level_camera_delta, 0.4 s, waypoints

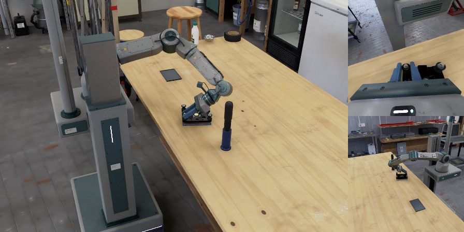R 43 946 1498, -81 59 -5, -7 0 100, 23. Base. Camera 1006, -1 54 84, 100 1 0

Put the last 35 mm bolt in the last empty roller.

R498501500499501500477 B500500500
